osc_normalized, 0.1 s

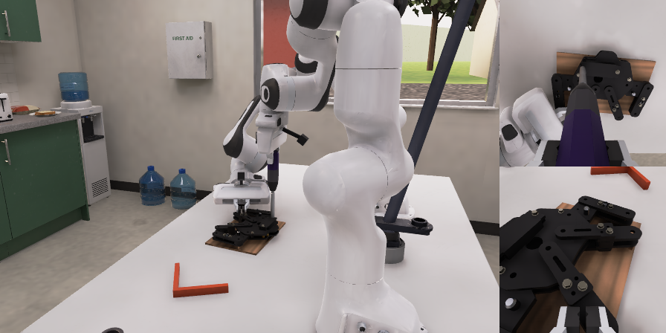R 475 -91 49, -30 84 -45, 94 34 0, 5. L 354 -61 246, 2 0 -100, 0 100 0, 34. Camera 18 1080 545, 33 -91 -26, -94 -34 -1

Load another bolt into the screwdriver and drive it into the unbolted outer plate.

[0.000, 0.000, 0.000, 0.000, 0.000, 0.000, 0.82, -0.002, -0.004, 0.004, 0.000, 0.000, 0.000, 0.40]
